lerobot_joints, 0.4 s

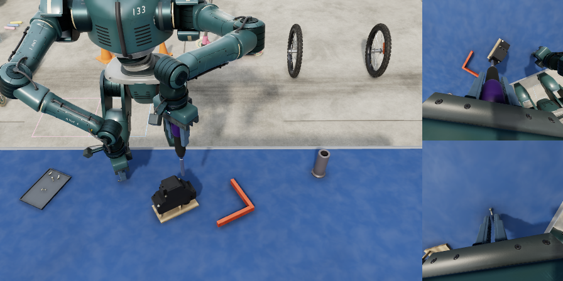R joints 84 12 -117 88 84 -61 -34, 421 -20 27, 0 1 -100, -92 -40 0, 9. L joints 104 35 -93 79 -80 98 4, 534 199 325, 0 1 -100, -65 -76 -1, 35. Torso joints 408. Base. Camera 1233 290 1035, -69 -1 -72, 0 100 -1
{"right_j1.pos": 83.6, "right_j2.pos": 11.9, "right_j3.pos": -117.0, "right_j4.pos": 88.3, "right_j5.pos": 84.0, "right_j6.pos": -61.5, "right_j7.pos": -33.9, "right_grip.pos": 8, "left_j1.pos": 104.4, "left_j2.pos": 35.0, "left_j3.pos": -92.5, "left_j4.pos": 78.7, "left_j5.pos": -79.5, "left_j6.pos": 98.0, "left_j7.pos": 3.8, "left_grip.pos": 32, "t1.pos": 407.6, "forward.pos": 0.0, "left.pos": 0.0, "turn_left.pos": 0.0}

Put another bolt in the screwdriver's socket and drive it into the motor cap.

{"right_j1.pos": 82.5, "right_j2.pos": 12.1, "right_j3.pos": -117.4, "right_j4.pos": 87.0, "right_j5.pos": 83.4, "right_j6.pos": -60.7, "right_j7.pos": -34.2, "right_grip.pos": 9, "left_j1.pos": 104.5, "left_j2.pos": 35.1, "left_j3.pos": -92.5, "left_j4.pos": 78.8, "left_j5.pos": -79.5, "left_j6.pos": 98.1, "left_j7.pos": 3.8, "left_grip.pos": 0, "t1.pos": 407.7, "forward.pos": 0.0, "left.pos": 0.0, "turn_left.pos": 0.0}
